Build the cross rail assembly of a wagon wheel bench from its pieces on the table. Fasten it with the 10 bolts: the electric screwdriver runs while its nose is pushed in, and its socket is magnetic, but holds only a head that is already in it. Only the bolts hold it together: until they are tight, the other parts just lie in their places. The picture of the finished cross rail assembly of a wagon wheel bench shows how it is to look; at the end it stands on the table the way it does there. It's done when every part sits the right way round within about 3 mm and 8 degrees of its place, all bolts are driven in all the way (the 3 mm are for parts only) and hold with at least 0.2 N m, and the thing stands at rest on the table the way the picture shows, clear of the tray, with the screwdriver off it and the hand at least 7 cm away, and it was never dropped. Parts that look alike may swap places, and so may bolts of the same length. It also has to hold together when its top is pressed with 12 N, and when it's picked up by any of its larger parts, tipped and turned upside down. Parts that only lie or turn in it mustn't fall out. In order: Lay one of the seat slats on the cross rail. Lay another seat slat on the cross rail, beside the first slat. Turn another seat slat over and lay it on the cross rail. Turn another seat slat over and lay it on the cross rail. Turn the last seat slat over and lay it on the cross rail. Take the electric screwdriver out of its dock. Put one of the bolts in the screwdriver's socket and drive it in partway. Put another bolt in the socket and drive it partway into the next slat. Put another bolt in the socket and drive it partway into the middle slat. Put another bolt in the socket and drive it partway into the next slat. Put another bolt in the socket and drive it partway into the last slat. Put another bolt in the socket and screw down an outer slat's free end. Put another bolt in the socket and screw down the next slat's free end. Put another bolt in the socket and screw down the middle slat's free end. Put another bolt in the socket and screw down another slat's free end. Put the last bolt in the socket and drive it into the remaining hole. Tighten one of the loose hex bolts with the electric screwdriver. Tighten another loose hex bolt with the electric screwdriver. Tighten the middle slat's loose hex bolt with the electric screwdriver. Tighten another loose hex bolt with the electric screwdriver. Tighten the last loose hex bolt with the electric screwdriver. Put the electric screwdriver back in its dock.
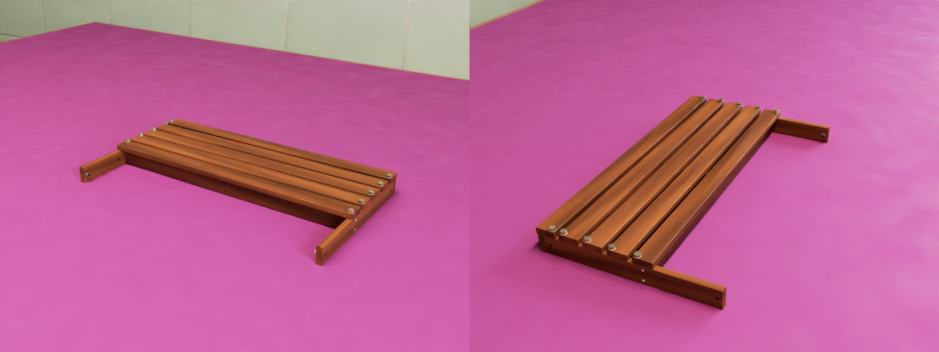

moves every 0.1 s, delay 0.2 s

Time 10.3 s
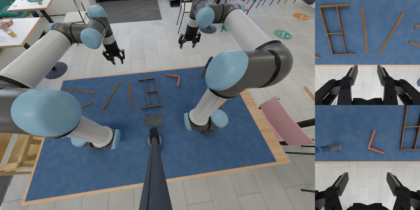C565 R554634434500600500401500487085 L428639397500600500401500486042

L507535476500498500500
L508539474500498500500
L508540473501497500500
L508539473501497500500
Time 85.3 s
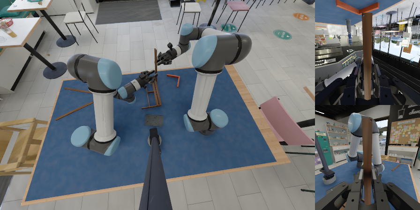C565 R498637399422499437437501578017 L492658394577500564436500577034

L482500486
L488500490
L494500495
L498500498
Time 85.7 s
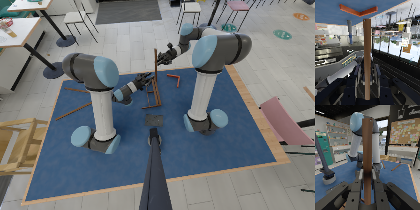C565 R498637399422499437437501578017 L485658388577500564436500577034

hold
hold
hold
hold
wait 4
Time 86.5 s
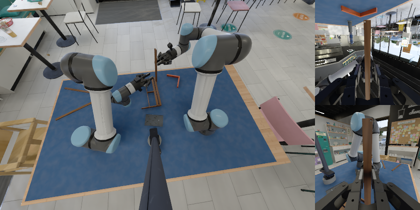C565 R498637399422499437437501578017 L484658388577500563437500577034

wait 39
R500501500501500499500 L497500503
R500504499503500498500 L493501508499500502500
R499507497507499497500 L485502516497500505500
R497511494511498496500 L475503524494500507500
R496514492515498494500 L463504526492500509500
R496516491517497492500 L454506521491500511500
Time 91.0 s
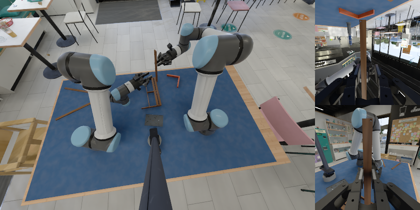C565 R497639398423506436436497577017 L479659393577506564436499577034

R496516491518497492500 L447507513491500513500
R496516492518496492500 L446508504491500513500
R496516492518496492500 L447508496491500512500
R495516491518496492500 L447508490491500512500
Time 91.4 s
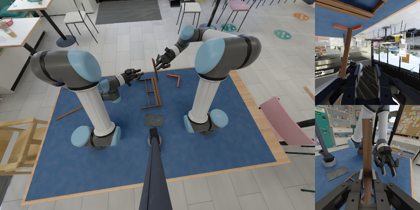C565 R496646394428528436431486571017 L459662400575526561437498577034

R496516492517495492500 L448508486491500512500
R496517491517494491500 L447508483491500512500
R496517491517494491500 L449509482490499512500
R496516491517493492500 L449509481490499512500
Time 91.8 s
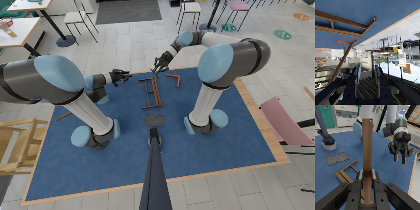C565 R494654391438551441424477560017 L435665396570543557438498578034

R497516492516492492500 L448509481491500513500
R497517492516492491500 L448508480491500513500
R496516492515492491500 L449508480490500512500
R496515492515492491500 L449508480490500512500
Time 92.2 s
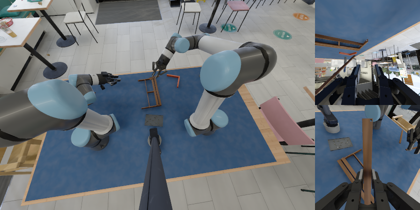C565 R492661387452571449415474545017 L413669388562560551438497578034

R497516492514491490500 L449508478490501512500
R497517491514491490500 L450507476490501512500
R497517492514490490500 L450507475490501512500
R497516492513490490500 L451507475491501512500
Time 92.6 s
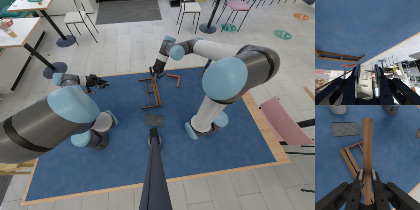C565 R491668384468586460407479529017 L391673378552574542439498579034

R496516491512490490500 L450507473491500512500
R496515492512490490500 L452507472490500512500
R497516492512489489500 L451508471490501512500
R497516492511490489500 L452508472491501511500
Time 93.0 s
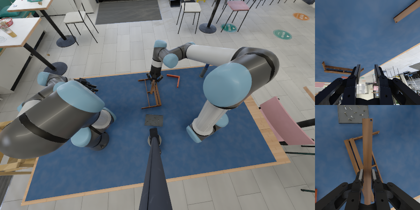C565 R489675380487596474401489511017 L370675367539586533439497579034

R497517492511490488500 L451507471491500511500
R497519492510489488500 L451508470490500512500
R497521492509490489500 L452508470490501512500
R497523493508492490500 L451508470491501511500
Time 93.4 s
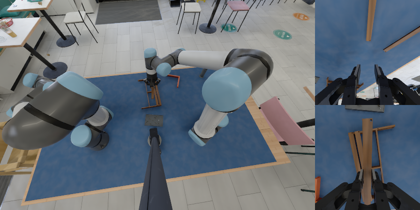C565 R488683377506599490400506495017 L349679354526594522440498580034

R498524495506493492500 L452507471491500511500
R498524496504495494500 L454507472491500511500
R499521497 L458506474491500511500
R499515499501499499500 L464505479493500509500
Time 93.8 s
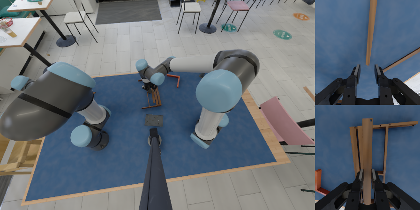C565 R487693374520598502403520484017 L329682341512599510441499581034

R500510500 L472504484495500507500
L482503490496500505500
R500500500 L490501495497500504500
L495500499
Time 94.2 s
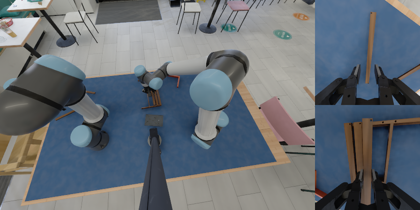C565 R487699374523597503404523483017 L316684332503600502442500581034

hold
hold
hold
hold
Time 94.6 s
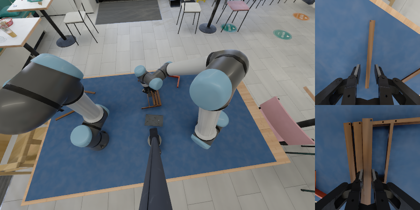C565 R486699374522597503404523483017 L314684331500600500442500581034

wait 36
R500502500
R500503499500499500500
R501504499
R501504499
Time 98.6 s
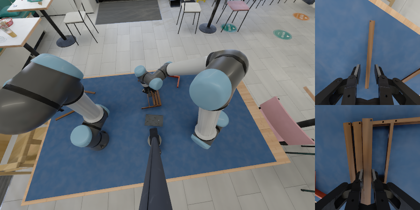C565 R486699374522597503404523482017 L314684331500600500442500581034

R500504500
R500504500
R500504500
R500504500
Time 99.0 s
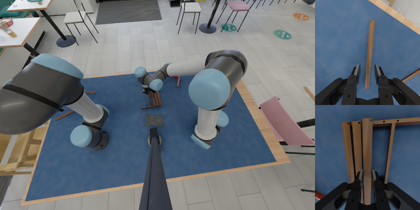C565 R487701373522597504404523482017 L314684331500600500442500581034

R500504500
R500504500
R500500500
hold
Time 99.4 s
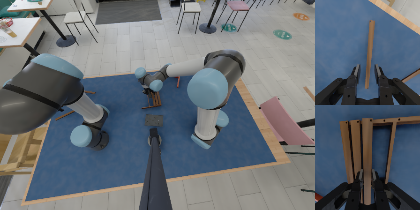C565 R487703373522597503404523482017 L314684331500600500442500581034

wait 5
R500500500500500500515
R500500500500500500506
hold
hold
R500499500
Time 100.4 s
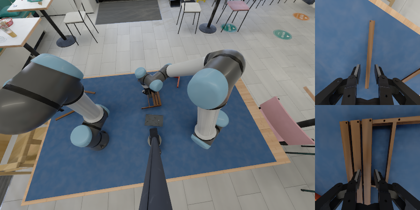C565 R487703373522597503404523482024 L314684331500600500442500581034

R500494500
R500488500
R500481500
R500477500500500500500
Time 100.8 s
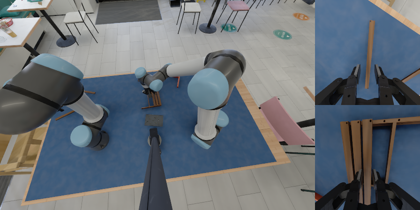C565 R487701373522597504404523482024 L314684331500600500442500581034

R500480500
R500488500
R500494500
hold
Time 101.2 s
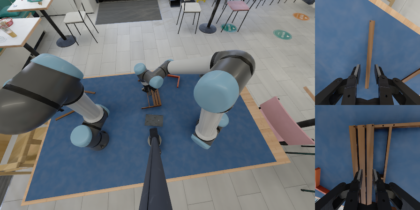C565 R487692373522597504404522482024 L314684331500600500442500581034

hold
hold
hold
hold
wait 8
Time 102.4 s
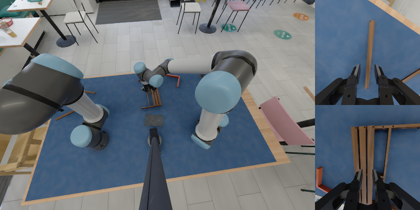C565 R487691373522597504404522482024 L314684331500600500442500581034

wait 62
L500500500500500500503
L499504500500501500500
L497510500500502500500
L495520501500503500496
L493530501500504500500
L493533501500504500500
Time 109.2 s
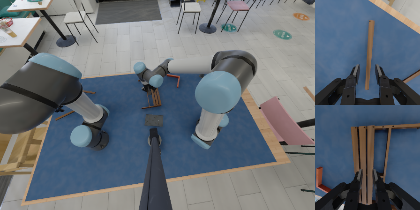C565 R487691373522597504404522482024 L313687332500600500443500582037

L495531500
L498522500501501501500
L500515499
L500507499
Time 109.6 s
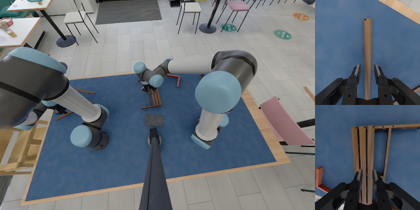C565 R487691373522597504404522482024 L311701332501600500447501585032

hold
hold
L500500500
hold
